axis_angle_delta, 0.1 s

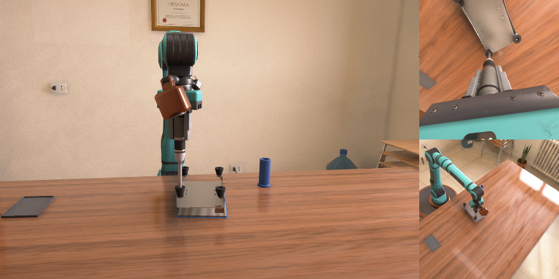R 642 -317 236, 0 0 -100, 79 61 0, 30. Base. Camera 1427 -802 418, -78 58 -21, 59 80 2

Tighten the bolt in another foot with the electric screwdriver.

position: 0.0 0.0 0.1; rotation: -0.91 -0.40 -0.10 0.3; gripper: 2.0
base: 0.0 0.0 0.0
